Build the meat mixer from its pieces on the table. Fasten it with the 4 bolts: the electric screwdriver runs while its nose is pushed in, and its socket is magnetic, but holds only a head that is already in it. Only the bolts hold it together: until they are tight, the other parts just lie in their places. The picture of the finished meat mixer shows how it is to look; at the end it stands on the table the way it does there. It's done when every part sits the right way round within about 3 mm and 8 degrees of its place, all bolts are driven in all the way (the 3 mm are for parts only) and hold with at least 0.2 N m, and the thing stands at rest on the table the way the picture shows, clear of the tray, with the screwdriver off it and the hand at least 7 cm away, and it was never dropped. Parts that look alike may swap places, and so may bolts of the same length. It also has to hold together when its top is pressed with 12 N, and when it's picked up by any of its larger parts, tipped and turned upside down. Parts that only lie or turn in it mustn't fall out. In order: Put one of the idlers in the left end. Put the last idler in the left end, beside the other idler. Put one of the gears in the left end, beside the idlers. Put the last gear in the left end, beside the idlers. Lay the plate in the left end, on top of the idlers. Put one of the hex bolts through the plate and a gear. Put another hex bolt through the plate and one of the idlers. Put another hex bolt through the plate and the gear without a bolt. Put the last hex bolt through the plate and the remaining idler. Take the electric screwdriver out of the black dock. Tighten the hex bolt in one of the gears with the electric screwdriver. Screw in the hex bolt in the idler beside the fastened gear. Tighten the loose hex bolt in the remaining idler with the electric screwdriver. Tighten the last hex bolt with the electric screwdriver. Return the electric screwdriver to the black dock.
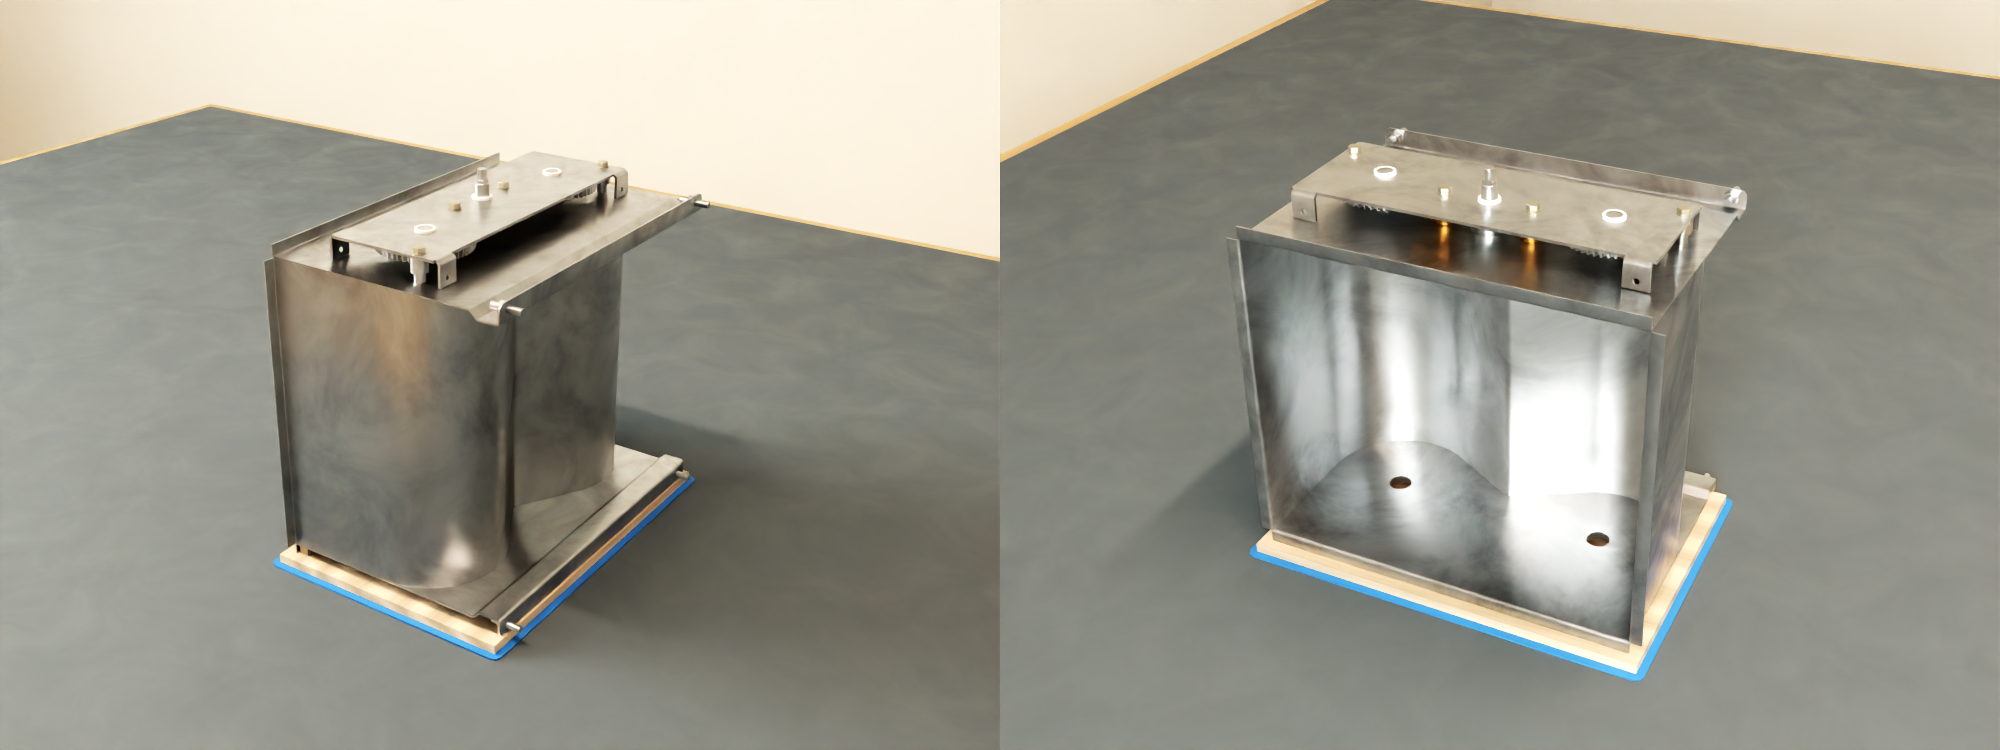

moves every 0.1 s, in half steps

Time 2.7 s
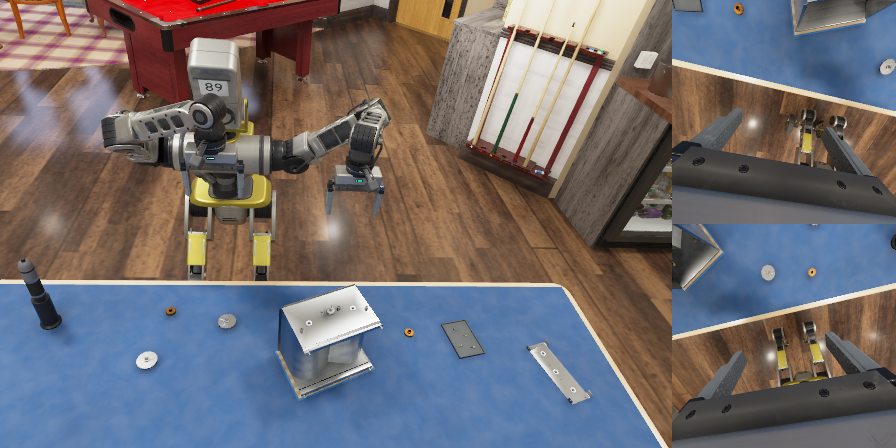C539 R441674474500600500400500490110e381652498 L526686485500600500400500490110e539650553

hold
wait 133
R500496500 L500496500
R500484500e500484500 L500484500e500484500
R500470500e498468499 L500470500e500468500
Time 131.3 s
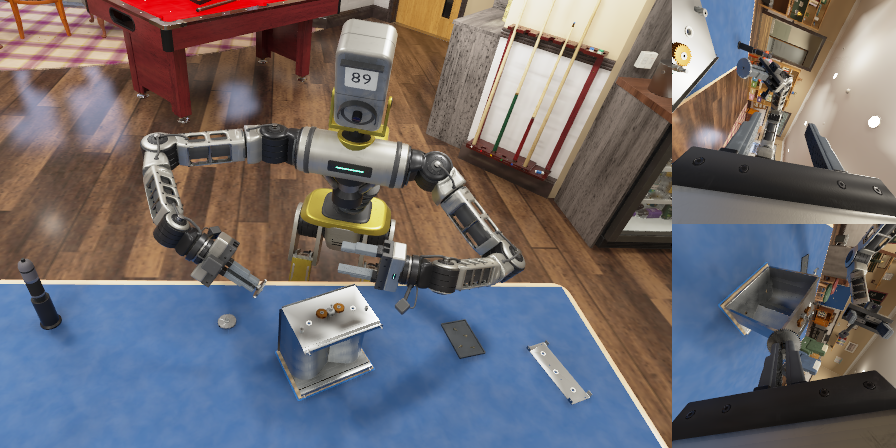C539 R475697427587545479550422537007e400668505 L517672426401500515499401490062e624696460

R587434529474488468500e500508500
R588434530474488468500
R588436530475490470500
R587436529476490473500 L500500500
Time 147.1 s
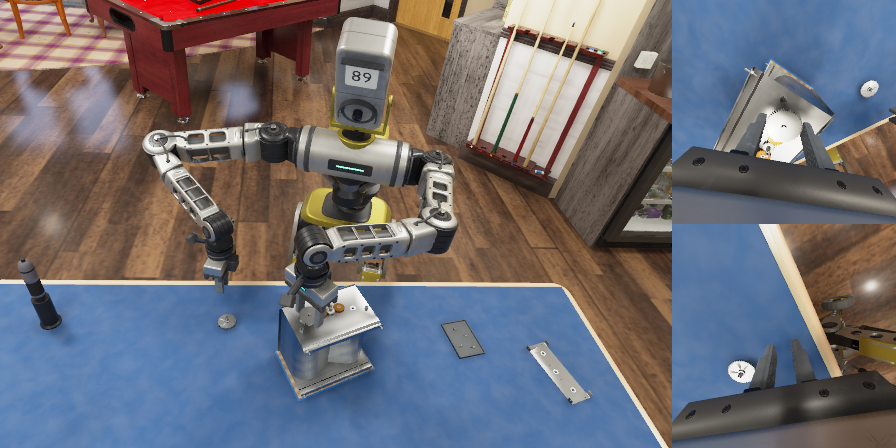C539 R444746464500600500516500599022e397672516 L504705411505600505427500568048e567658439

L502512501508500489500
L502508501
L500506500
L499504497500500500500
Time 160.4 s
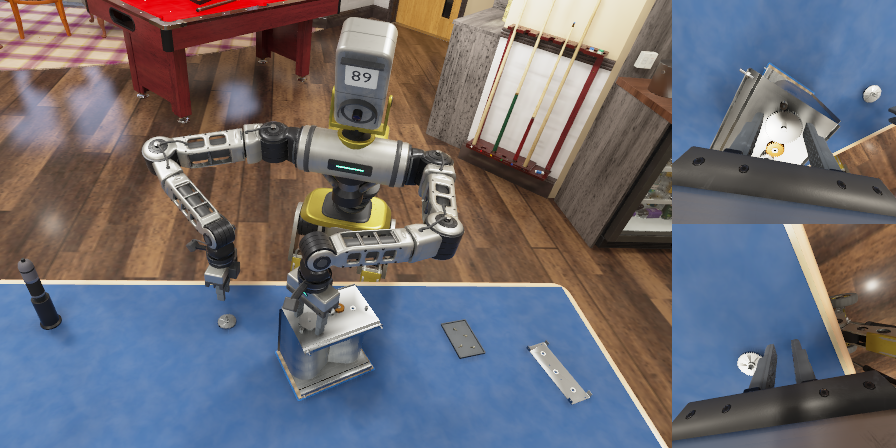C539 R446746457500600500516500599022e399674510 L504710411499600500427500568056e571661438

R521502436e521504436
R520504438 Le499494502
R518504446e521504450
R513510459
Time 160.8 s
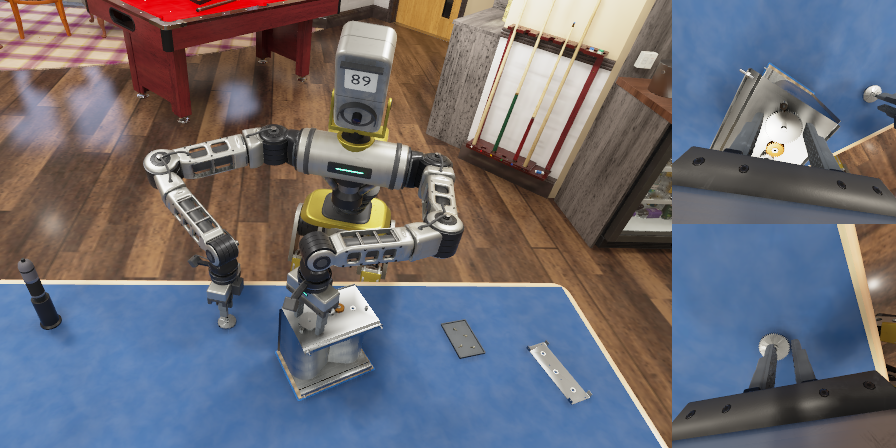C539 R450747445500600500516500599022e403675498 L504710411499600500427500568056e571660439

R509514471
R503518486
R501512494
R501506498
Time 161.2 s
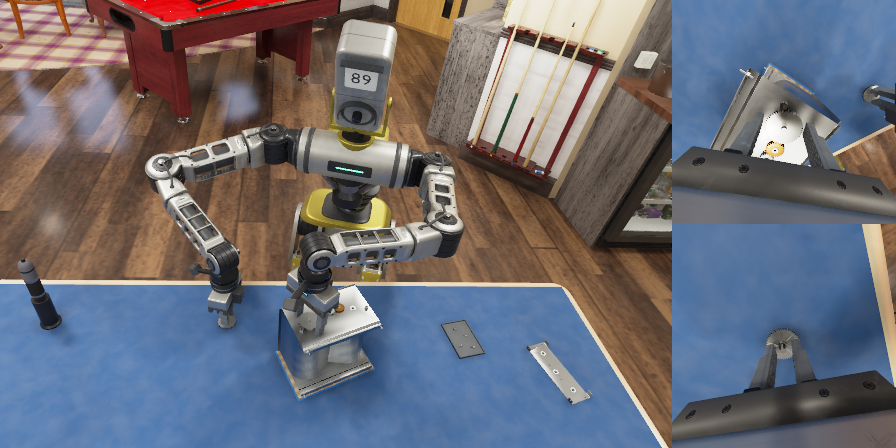C539 R451750442500600500516500599022e405676494 L504710411499600500427500568056e571660439

hold
hold
R500500500500500500478
hold
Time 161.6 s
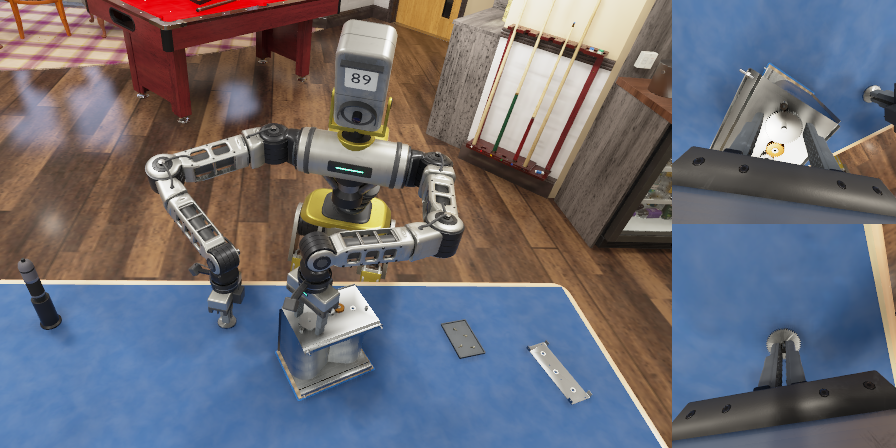C539 R451750441500600500516500599007e405676494 L504710411499600500427500568056e571660439

hold
hold
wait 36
R500498500 L500498500
R500490500 L500494500
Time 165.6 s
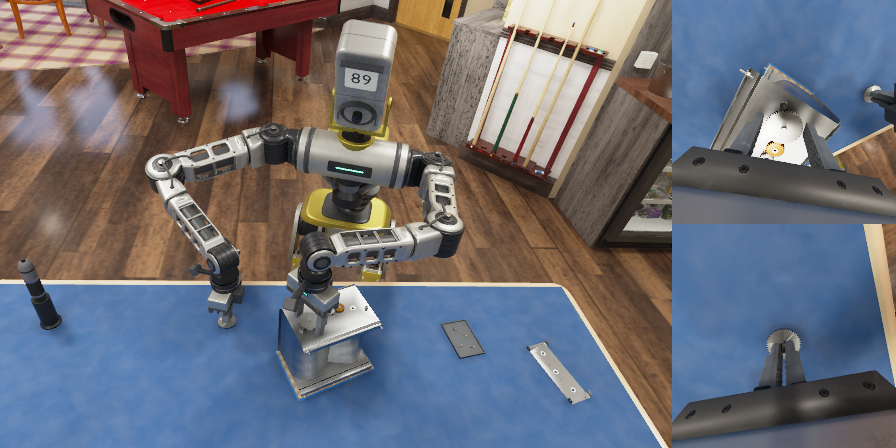C539 R451750442500600500516500599007e405676494 L504710411499600500427500568056e571660439

R500474500 L503486499
R500452500500502500500 L509474500500496500500
R500432500500504500500 L519464499500488500500
R498414499500506500500 L530456498500478500500
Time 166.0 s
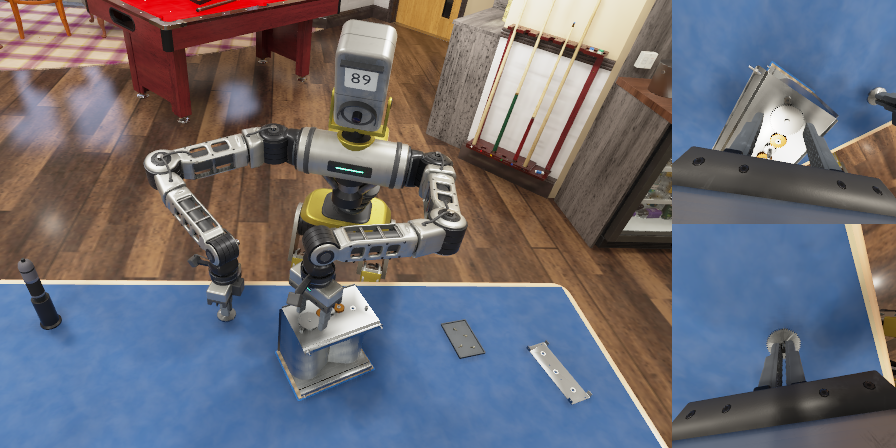C539 R451741442500600500518500598007e404673495 L506705411499600500424500565056e572657439

R501404498 L545454497500468500500
R501400498500504500500 L557460497500458500500
R501400498500506500500 L565468494501452498500
R500400500502506501500e502460496 L568474496503450499500
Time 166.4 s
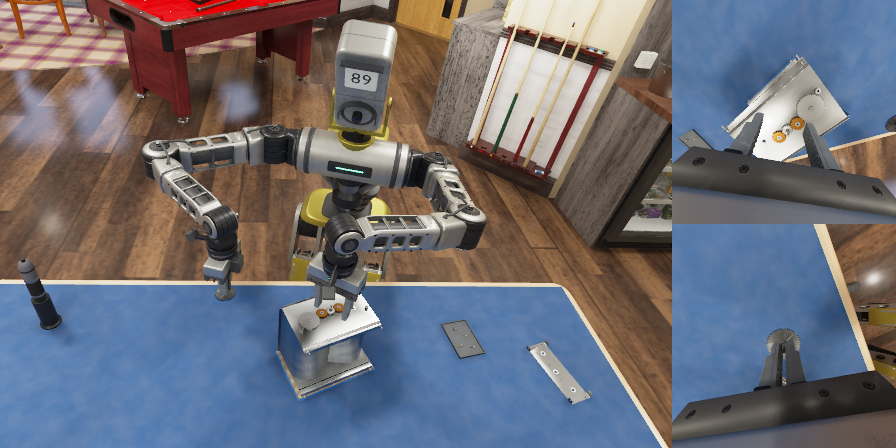C539 R451720441500600500521500598007e404666496 L517696410500600499409500541056e582653439

R500400500502506501500 L570476497502448501500e562494507
R501402498500506500500e506460494 L572480498500448500500
R500406500501506498500 L569486499501450498500
R500410500500504500500 L560484499500454500500
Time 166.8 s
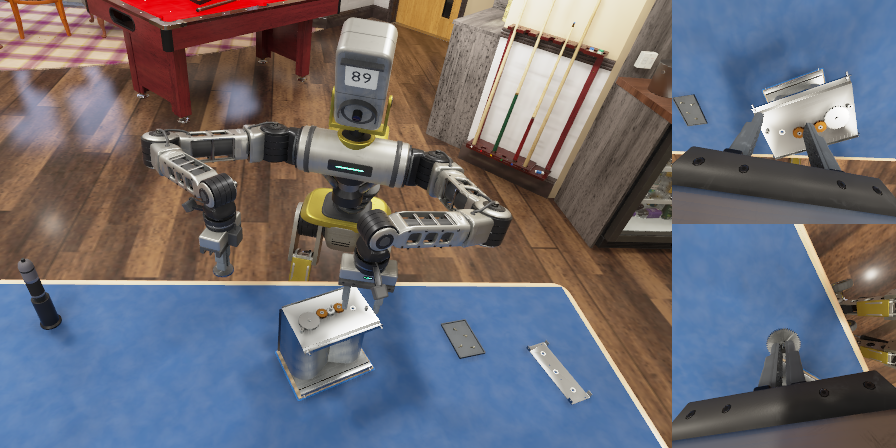C539 R451698441501600500526500597007e405658495 L532692410500600500400500504056e596651441

R500430500500504500500 L551492498502462501500
R501448498 L538494498500474500500
R500468500 L523496499501484498500
R499486502 L510498499
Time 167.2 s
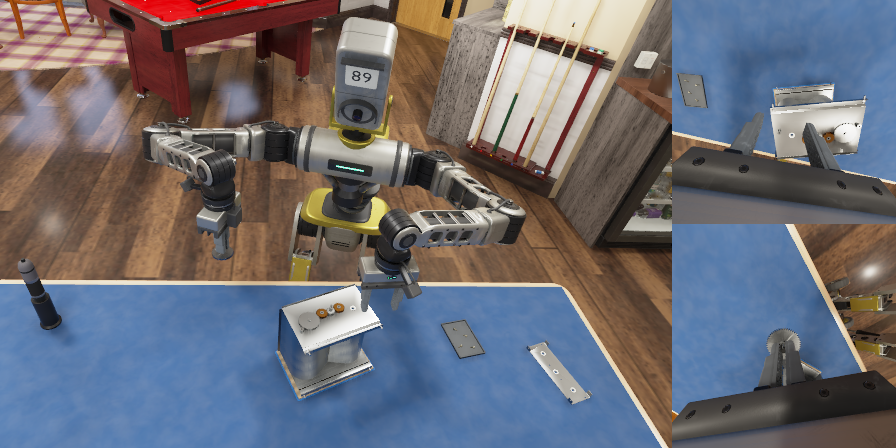C539 R451687441501600500527500596007e406654494 L540691410500600500402500483056e603651443

L503500499500498500500
hold
hold
hold
hold
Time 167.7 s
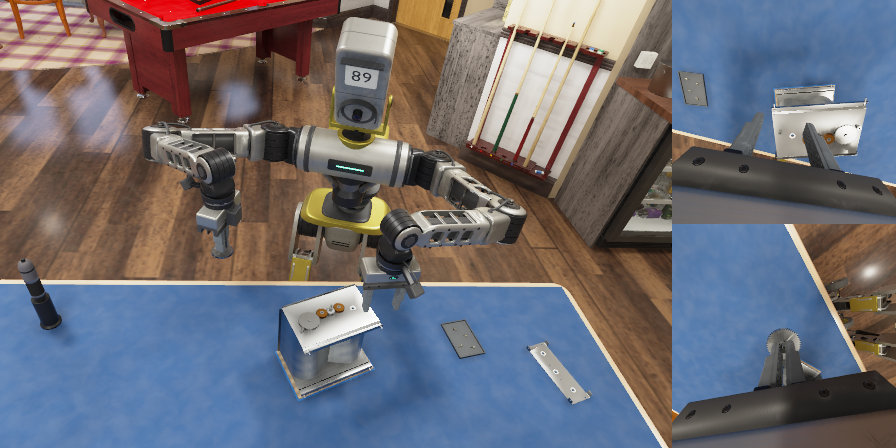C539 R451686441501600500527500596007e406654494 L541691410500600500402500482056e603651443

R502500496 L503500499 B501500506
R512500491500498500500 L515500501500496500500 B502500521
R529500477502492501500 L537500504500490500500 B503500539
R544498469502488501500 L555500507500488500500 B505500553
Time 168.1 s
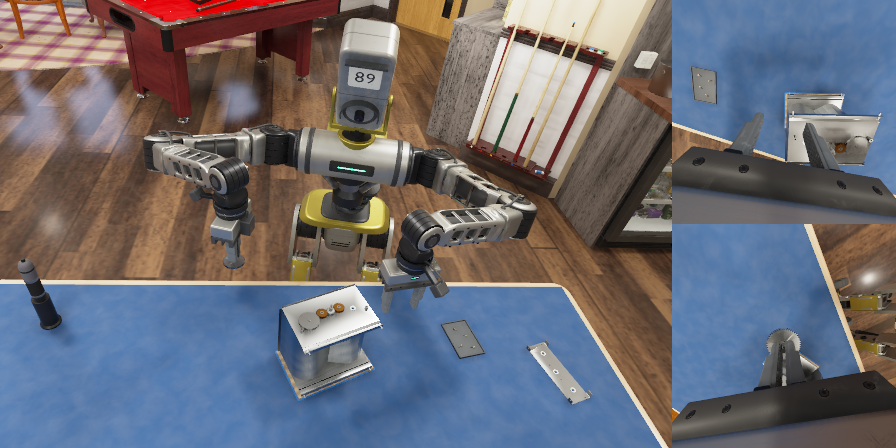C539 R463687432501600501516499599007e410653483 L555690411500600500405500470056e611651448

R548498471499486502500 L558500511500488500500 B506500562
R539500478497488501500 L543500512502490501500 B506501565
R523500487 L524500511502494501500 B505501561
R503500499 L504500505 B505500551
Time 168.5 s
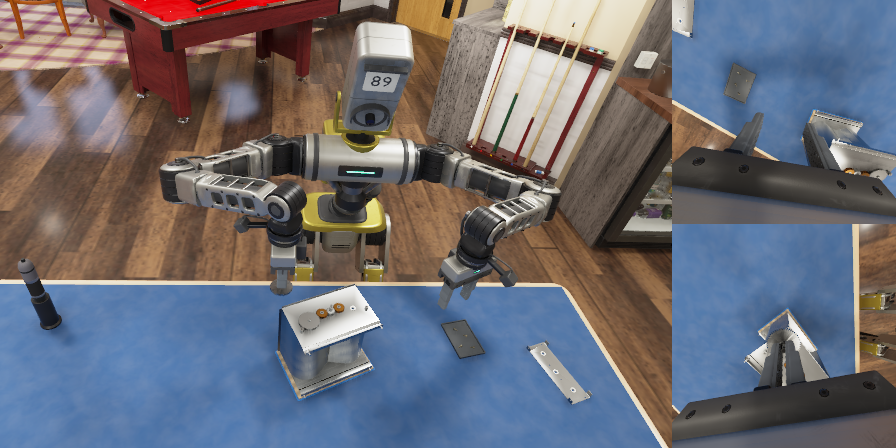C539 R490686417500600500491500600007e429652454 L584691419499600500415499448056e632652468

R480500507501504498500 L481500494500504500500 B503500537
R461500513501510498500 L460500481501510498500 B502500519
R449500518500514500500 L450500475501514498500
R449500518500512500500 L450500475498512499500
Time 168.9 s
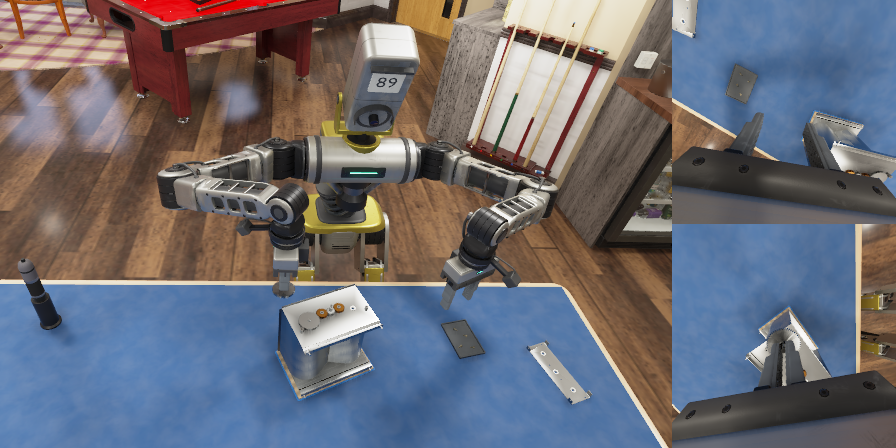C539 R487687417500600500494500600007e429653450 L582691417500600501414500450056e631652469

R461498513500508500500 L462498482498508499500
R482498508500504500500e485496515 L482498492500504500500
L495500497
R499500502500502500500
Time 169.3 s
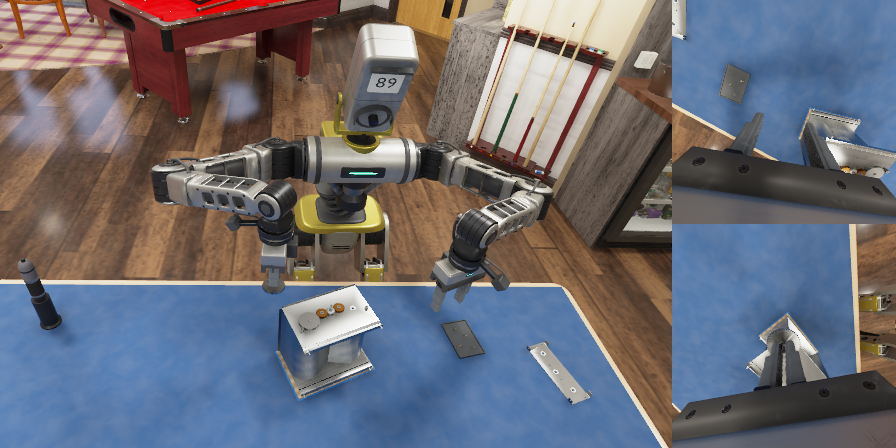C539 R483686418500600500496500600007e424653454 L578690416500600501412500452056e627651466

hold
hold
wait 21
R504492502501498498500 L496496503501500503500
R511484504500496496500 L493490508502498508504
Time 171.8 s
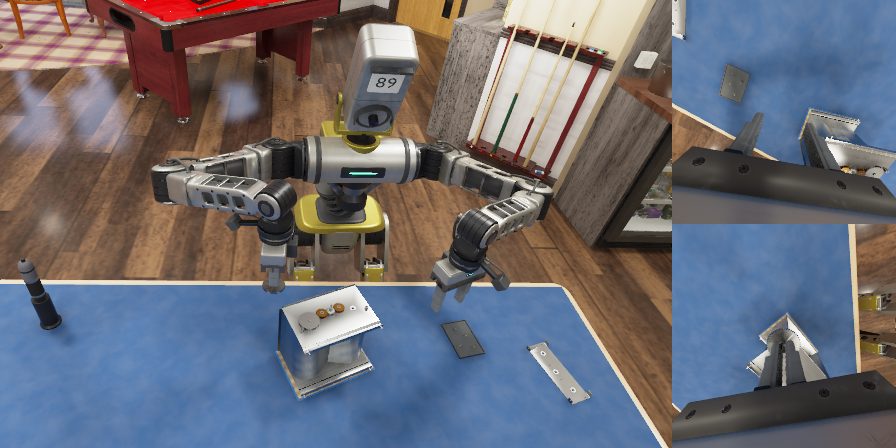C539 R483686419501600500496500600007e424653454 L578690416499600501412499452056e627651466

R521476507500488491500 L490486515505496516500
R532474508502478483500 L482486520506492526500
R542476511505468475500 L476488523512488536500
R547480514506460469500 L473490529514486544500
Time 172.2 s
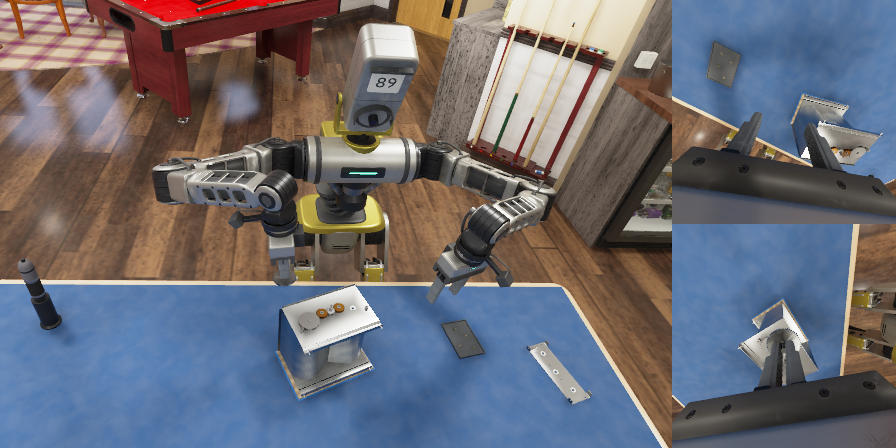C539 R490681421512599503482499598007e425653453 L574687420481598505417487447060e631654468

R549484515505458462500 L473492529517484548500
R550486516502458458500 L473492529520480547505
R550488516501460457500 L472492526521478546500
R550490516499462456500 L473494524522478544500
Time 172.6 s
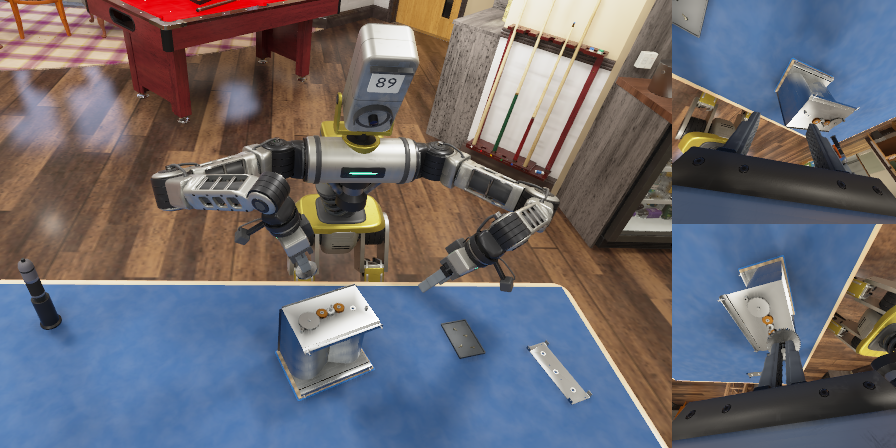C539 R500678424538592513453507588007e425657453 L568685426448584512433468433065e638662474

R550490516497464455500 L476496523524478543497
R552490517495468454500 L476494523528476540500
R554490518493470451500 L476494523529474539500
R555490516492474448500e492532507 L477494521529474539500
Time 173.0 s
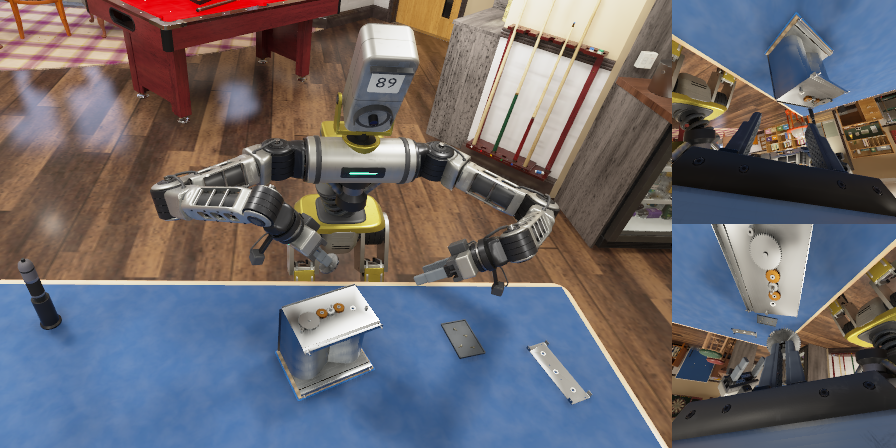C539 R512676428563575522439529574007e423664453 L563684431423562515457466416062e643670480

R555490516490478447500 L478494520530474537500e524530539
R558488516488482448500 L479494518533474536500
R558488516486486447500 L477496517534474534500
R559488517485492444500 L477496517535474533500
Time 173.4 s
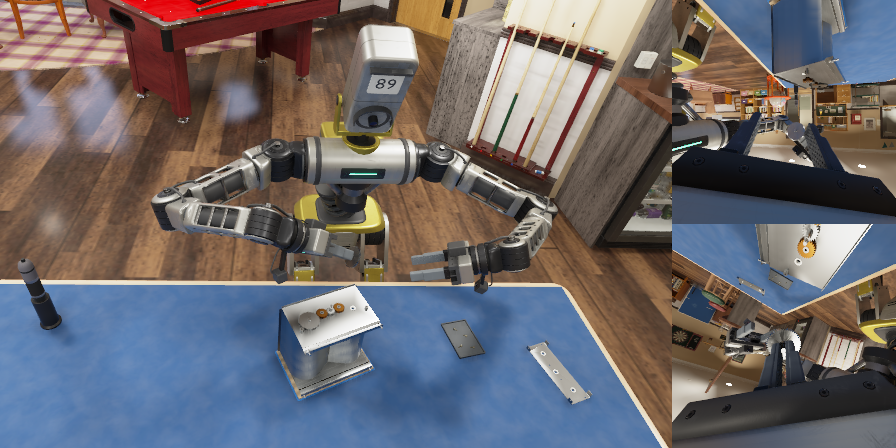C539 R524673431583548527446558561007e423673454 L558683435407536510482480404062e648677488

R558490516485498444500 L480496516536474531500
R559490514484504446500 L481494514536474531500
R555490512484508450500 L479496514536474529500
R549490511485510457500 L477498513537476527500
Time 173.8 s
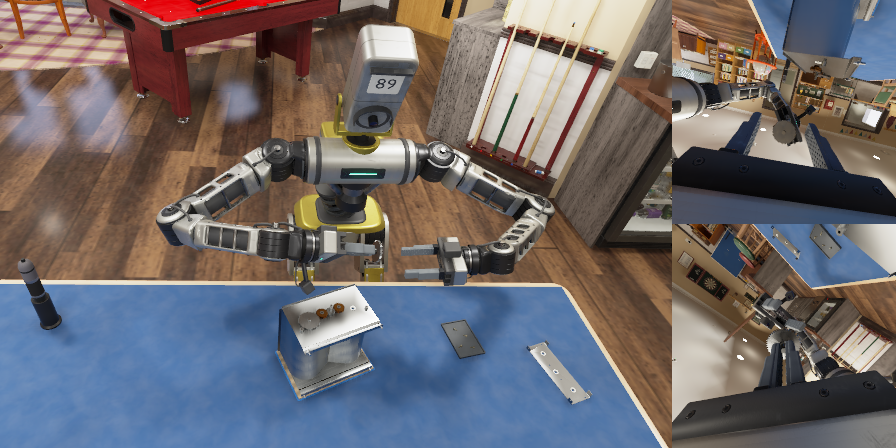C539 R536671434596515522475581553007e424685456 L554682438401514497503505400062e651682497

R535494508490510469500 L476498510533478523500
R523498504493508480500 L476500507528482520500
R511498501497504489500 L481500506520488513500
L486500501510494508500
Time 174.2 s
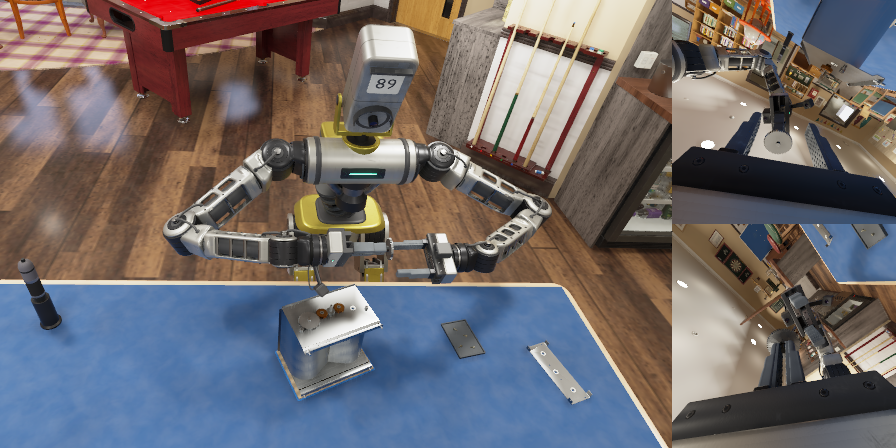C539 R542670435599500516492587549007e426693457 L549682439401501486514527405062e652685500

L493500501504496502500
L497500501502498501500
hold
hold
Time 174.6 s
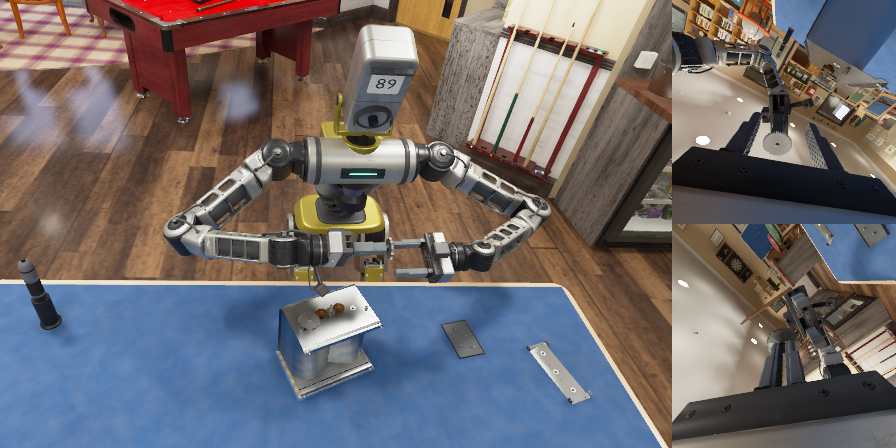C539 R542670435599500516492587549007e426693457 L548682439401500484516529406062e652685501

hold
hold
hold
hold
hold
hold
hold
hold
hold
hold
R502500501
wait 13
L496494498
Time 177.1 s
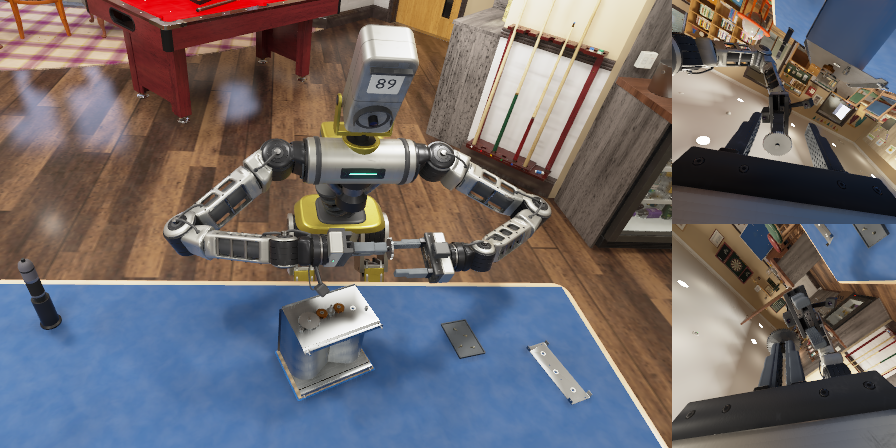C539 R542670435599500516492587549007e426693457 L548682439401500484515529406062e652685501

L494486494
L490476490e497484485
L489468487
L486466488
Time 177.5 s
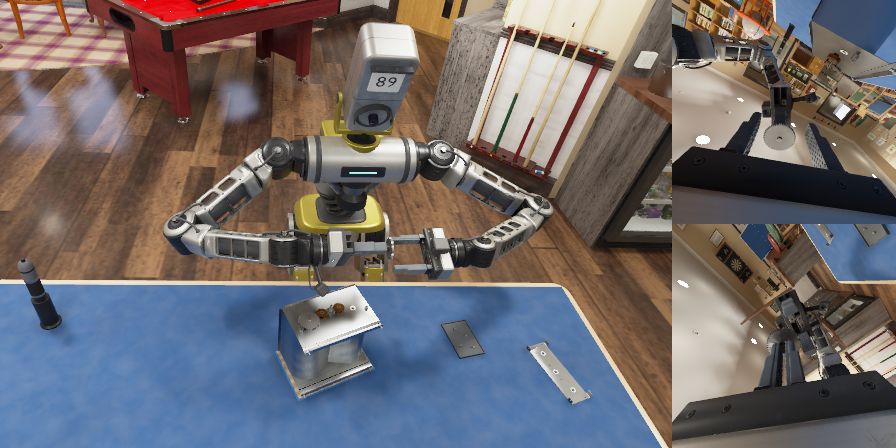C539 R542670435599500516492587549007e426692458 L546676437401500484515529405062e651683497

L486470488
L490474490
L490480492
L491486495
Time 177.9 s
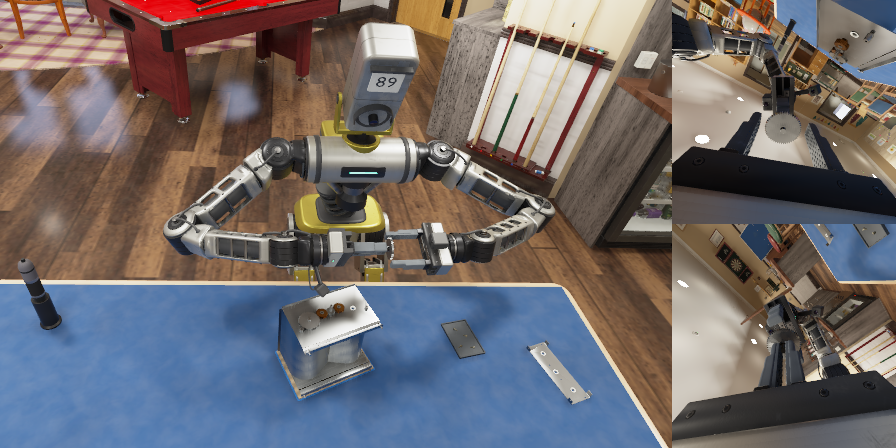C539 R542670435599500516492587549007e426692458 L543671435401500484515529406062e650681494

L495490497
hold
L500498500
L500500500500500500460
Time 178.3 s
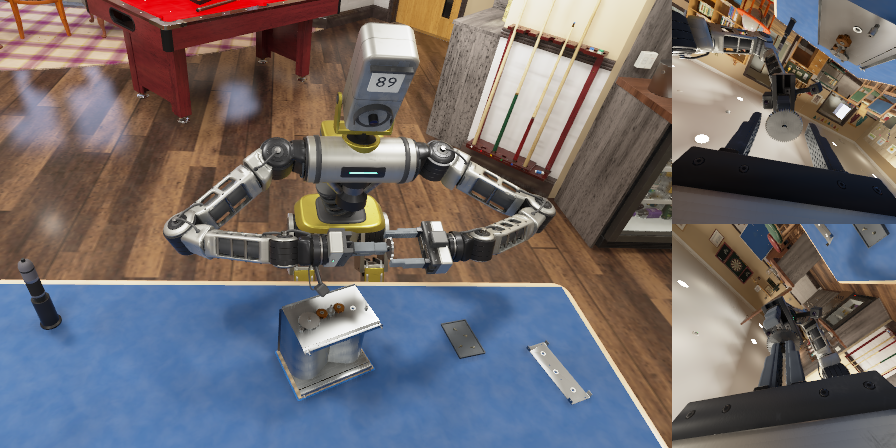C539 R542670435599500516492587549007e426692458 L543670435401500484515529406062e649680493

L500500500500500500460
L500500500500500500460
L500500500500500500490
L500500500500500500490
L500500500500500500490
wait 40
R500500500500500500514
hold
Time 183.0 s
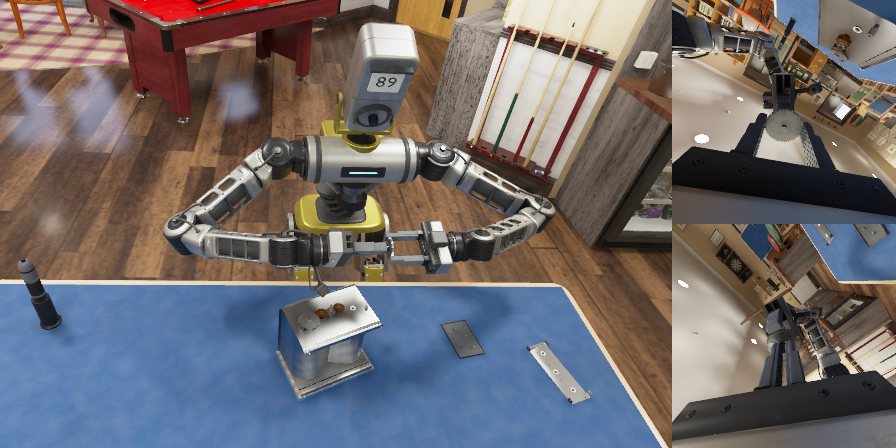C539 R542670435599500516492587549015e426692458 L543670435401500484516529406048e649680493

hold
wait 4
R500500500500500500504
R498500499
R497500501
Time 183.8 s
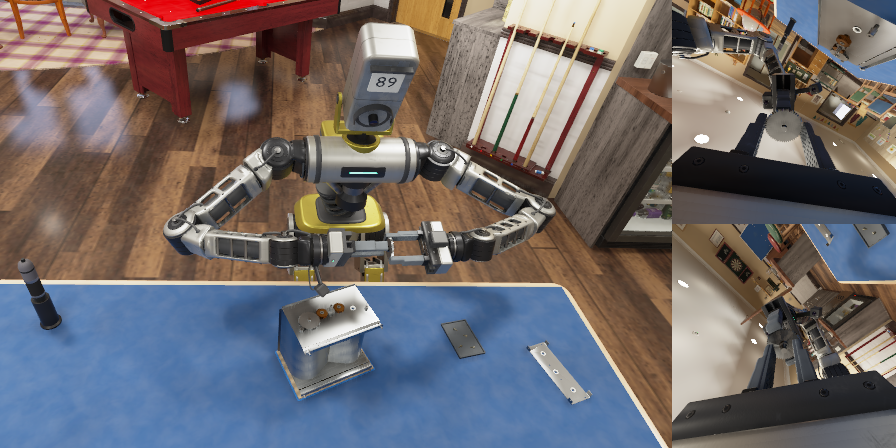C539 R542670435599500516492587549025e426692458 L543670435401500484516529406048e649680493

R491500500500500500497
R480500498 L500502500
R464502494497498505500 L498508499499504497500
R448504492493496512500 L493516496500512491500
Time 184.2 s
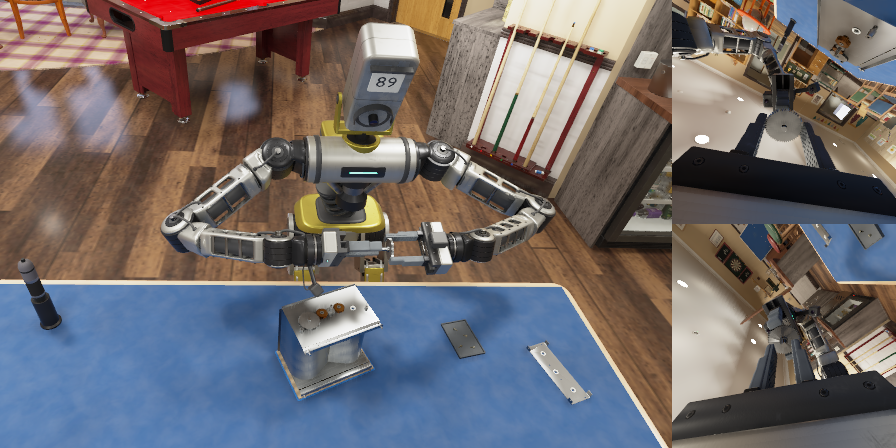C539 R538671434599501516491587549022e424692460 L543671435401501485515529405048e649680492

R433510489488494521500 L488524493502520483500
R425514484484490533500 L480532491503528474500
R423516483481488542500 L475536491503532465500
R421520482478488548500e481446501 L474538493502534458500
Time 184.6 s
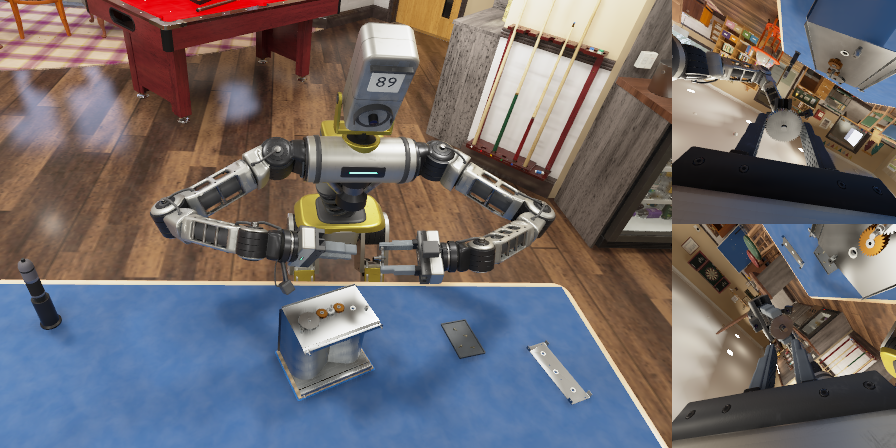C539 R522673432595525521469587538022e417683463 L539678433402518504501529404048e644676482

R419522481479490550500 L476538494501530453500e450442434
R418520480481494551500e492456498 L479536493499526447500
R418520480483498552500 L482536492496520445500e441432445
R414524478485502556500 L483538489496514445500
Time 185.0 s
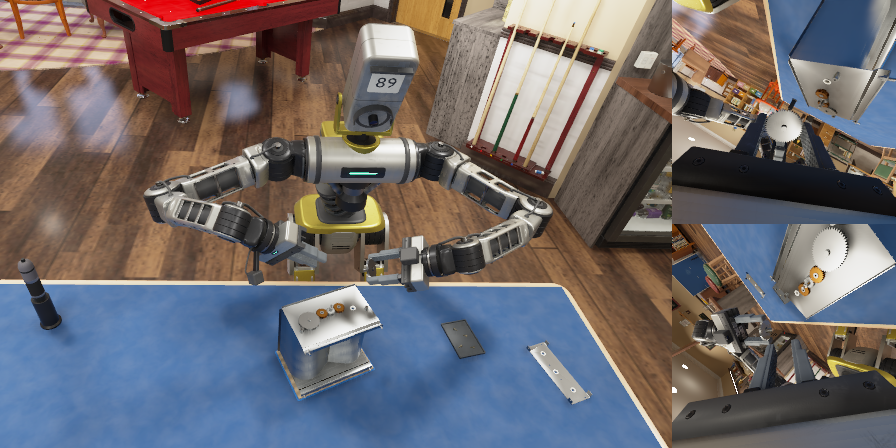C539 R505678427577560519437573525022e415674463 L534686432418553523493530405048e632664468

R412516477486506554500 L484530487493510446500
R411520476488510555500 L486534488490508444500
R409522475489514553500 L489532487488504443500
R408520477492516552500 L491530488485500444500
